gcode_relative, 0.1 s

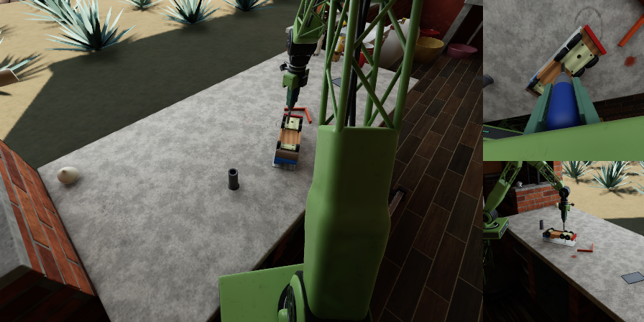R 781 -140 221, -4 -2 -100, 61 -79 -1, 32. Base. Head -8 48. Camera 18 184 740, 66 -9 -74, -14 -99 0

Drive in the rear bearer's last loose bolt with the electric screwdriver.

G91 G1 X-0.2 Y0.0 Z-1.7 A0.0 B0.0 C0.0 S0.0
